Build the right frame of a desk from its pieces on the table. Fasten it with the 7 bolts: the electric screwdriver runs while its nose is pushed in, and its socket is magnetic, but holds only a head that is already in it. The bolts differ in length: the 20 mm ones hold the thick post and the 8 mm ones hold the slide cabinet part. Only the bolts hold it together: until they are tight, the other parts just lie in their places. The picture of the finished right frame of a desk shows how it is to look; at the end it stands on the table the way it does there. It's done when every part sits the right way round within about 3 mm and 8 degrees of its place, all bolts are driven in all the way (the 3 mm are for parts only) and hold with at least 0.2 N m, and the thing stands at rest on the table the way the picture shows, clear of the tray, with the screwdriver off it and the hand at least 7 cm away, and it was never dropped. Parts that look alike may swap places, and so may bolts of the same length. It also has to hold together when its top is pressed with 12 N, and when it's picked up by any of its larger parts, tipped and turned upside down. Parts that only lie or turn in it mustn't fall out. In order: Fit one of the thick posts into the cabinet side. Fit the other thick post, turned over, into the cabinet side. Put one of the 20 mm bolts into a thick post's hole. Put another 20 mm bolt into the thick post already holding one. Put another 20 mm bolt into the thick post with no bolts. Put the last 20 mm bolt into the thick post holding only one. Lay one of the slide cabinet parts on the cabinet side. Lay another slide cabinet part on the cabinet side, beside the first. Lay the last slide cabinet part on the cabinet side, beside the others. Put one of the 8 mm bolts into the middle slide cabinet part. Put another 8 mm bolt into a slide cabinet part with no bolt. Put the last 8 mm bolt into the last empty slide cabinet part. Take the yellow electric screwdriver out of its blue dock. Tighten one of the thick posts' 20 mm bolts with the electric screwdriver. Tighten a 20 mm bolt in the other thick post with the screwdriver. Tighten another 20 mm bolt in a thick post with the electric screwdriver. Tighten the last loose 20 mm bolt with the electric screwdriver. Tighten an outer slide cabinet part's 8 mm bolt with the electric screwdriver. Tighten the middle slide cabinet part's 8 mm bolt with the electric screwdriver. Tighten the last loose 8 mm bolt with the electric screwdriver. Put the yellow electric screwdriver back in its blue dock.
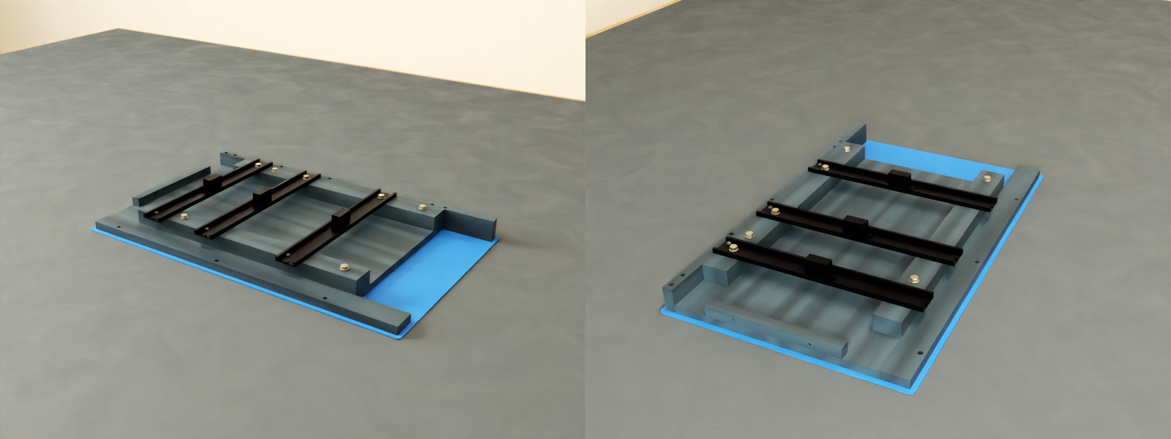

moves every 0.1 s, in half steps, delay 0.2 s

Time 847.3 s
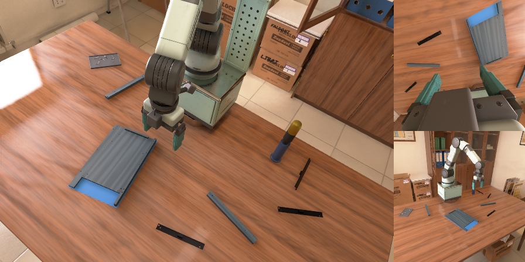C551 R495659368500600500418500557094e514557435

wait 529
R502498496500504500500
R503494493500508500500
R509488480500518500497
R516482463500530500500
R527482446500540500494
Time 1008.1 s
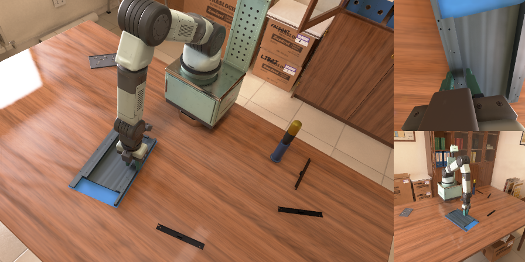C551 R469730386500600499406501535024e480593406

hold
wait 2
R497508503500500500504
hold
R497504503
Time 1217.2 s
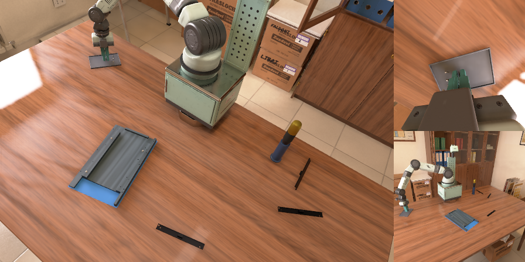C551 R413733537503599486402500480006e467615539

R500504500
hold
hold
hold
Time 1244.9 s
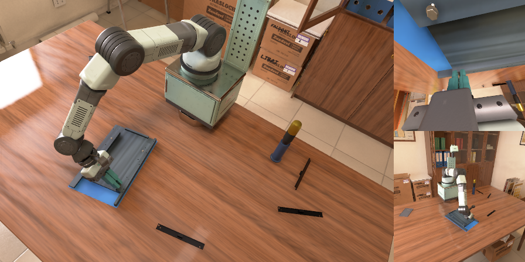C551 R459729364560577478535500594006e463618406

hold
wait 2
Re489496511
hold
R500500500
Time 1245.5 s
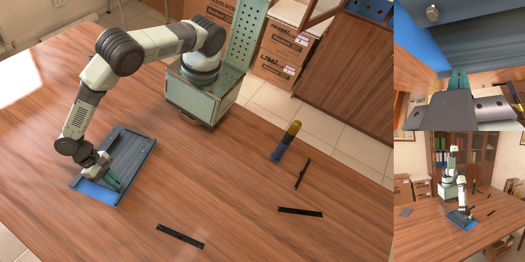C551 R459729364560577478535500594006e462618407

R500500500500502500505
hold
R500500500500500500503
hold
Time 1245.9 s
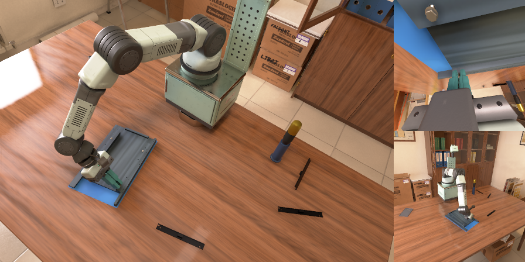C551 R459729364560577477536500593011e461618407

hold
hold
hold
hold
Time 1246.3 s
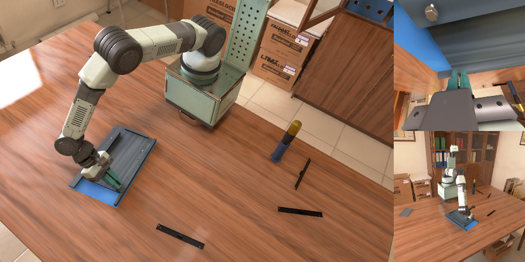C551 R459729364560577478535500594008e461618407

R500500500500500500504
R500498500
R500494500500500500506
R500488500
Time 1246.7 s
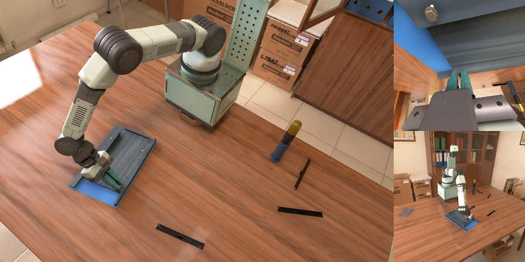C551 R459729364560577478535500594012e461618407

R500482500
R500484500
R502488501
hold
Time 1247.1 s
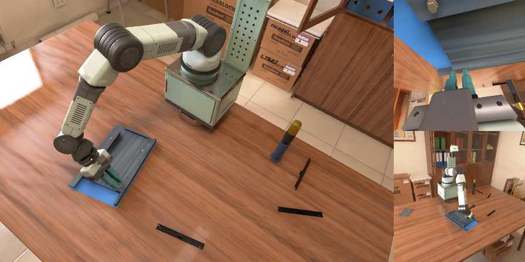C551 R459726364560577478535500594016e462615408

R500498500500500500504
hold
hold
R500500500500500500497
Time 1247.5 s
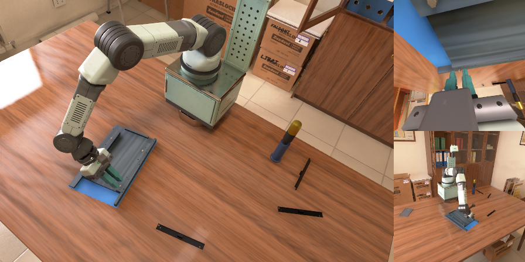C551 R459725364560577478535500594020e462615408

hold
hold
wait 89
R503496499499500502500
R504488495500500504500
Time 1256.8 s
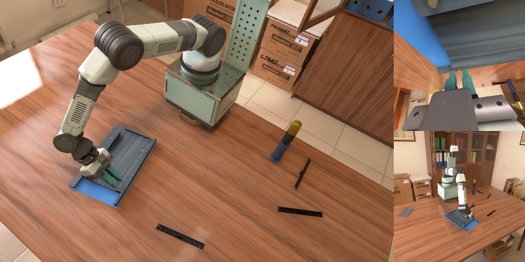C551 R459725364560577478535500594017e462615408

R513478490503500508503
R522468483507500514500
R540460473507500518507
R552462464508500521500
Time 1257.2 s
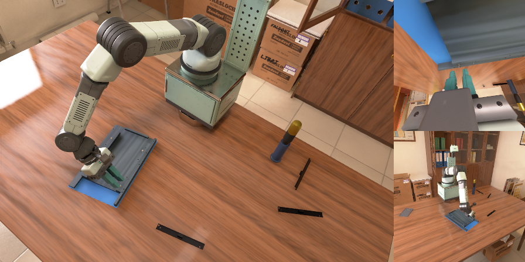C551 R462721362555581479535500594020e467608406

R566466457508500523504
R572474453507500520500
R574480449507500518504
R577484448508500517500
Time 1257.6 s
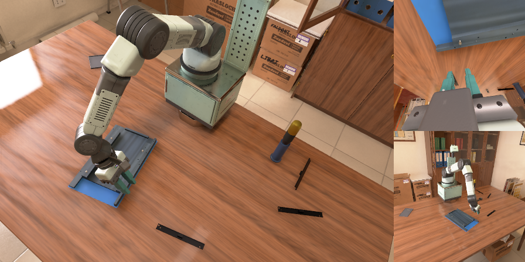C551 R474714353542589483536501593028e483597401

R577488448506500516503
R578494449506500518500
R578498449506500518504
R578502449506500518500
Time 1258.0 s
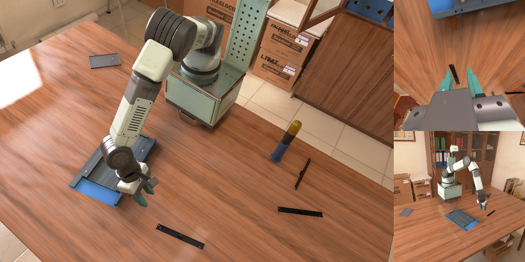C551 R490711342531594488536500593035e501595395

R574506449506500516503
R578508449506500518500
R572514453507500520500
R563524459508500523500
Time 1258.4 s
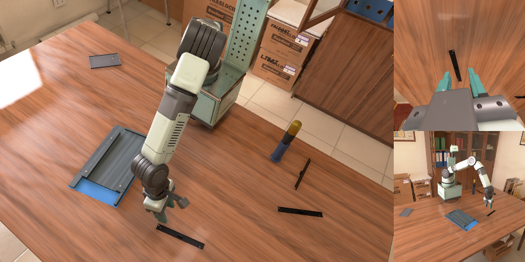C551 R507712331519598493536500593042e519598390

R554530464508500521500
R540532473507500518500
R524528484504500515504
R514522493502500510500
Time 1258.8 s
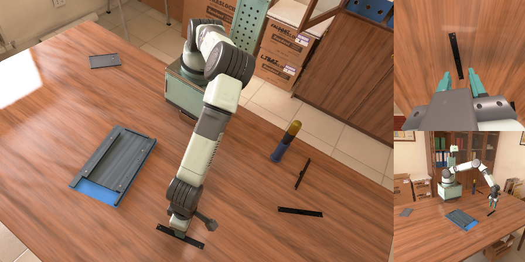C551 R518718324504600498536500593042e535608386

R503514497
hold
hold
hold
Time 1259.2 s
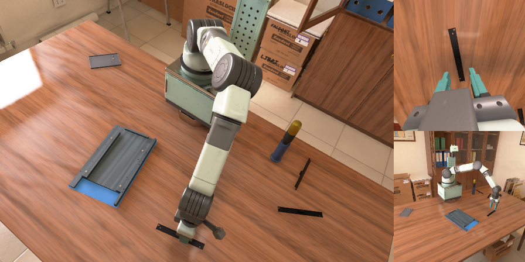C551 R520721323500600500536500593046e539612385

hold
R500500500500500500503
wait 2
R500500500500500500494
hold
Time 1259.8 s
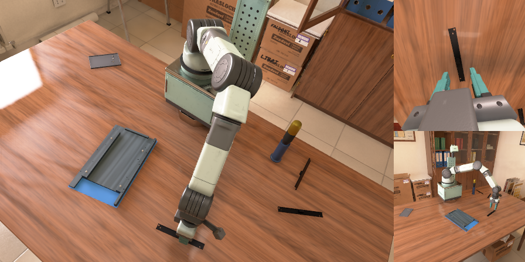C551 R520721323500600500536500593049e538612385

hold
hold
hold
hold
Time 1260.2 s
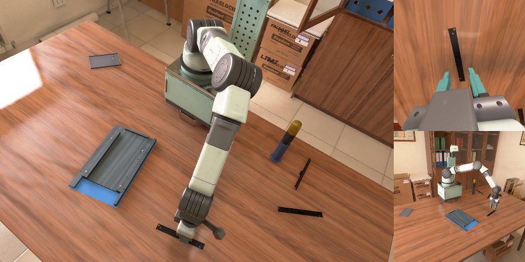C551 R519721323500600500536500593043e538612385

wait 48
R500502500500500500497
R498512499
R497524501500500500494
R497538503
R497544503
R496542500
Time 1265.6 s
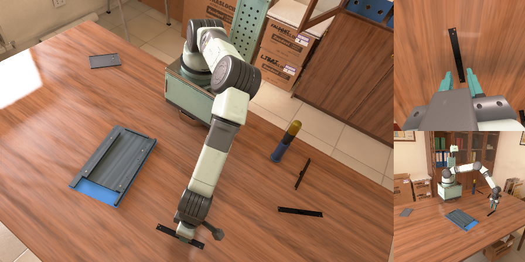C551 R519724323500600500536500593035e538615384

R498530499
R498522499
R498518499
R498514499
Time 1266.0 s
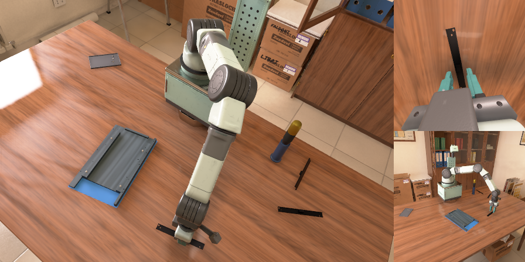C551 R519732323500600500536500593035e537621382

R500510500
R500508500
R500506500
R500504500
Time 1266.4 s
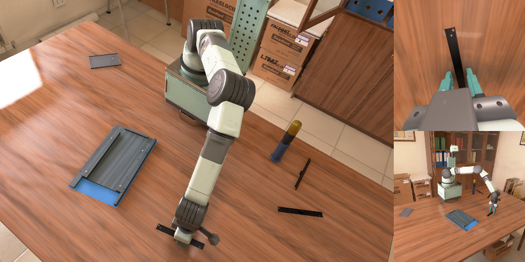C551 R518735323500600500536500593035e537623382

R500502500500500500465
hold
hold
hold
